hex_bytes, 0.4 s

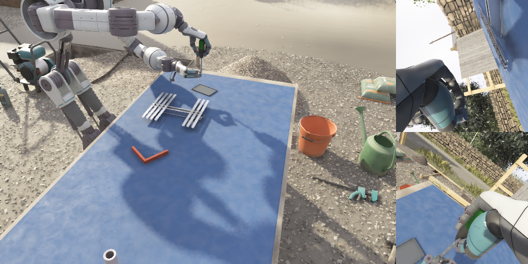R 30 672 1696, 19 98 -5, 96 -19 -18, 20, tips 21 38 153, 34 76 155, 8 79 154. L 35 806 1690, 100 9 -4, 2 28 96, 0, tips 24 -50 133, 28 -64 135, 9 -55 84. Base. Camera 968, 1 59 81, 100 -2 0

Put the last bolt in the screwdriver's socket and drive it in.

7F681E73F800800800F55800800800800800800800800800800800800800800800FF07FB80280A80080080080080180D800800800
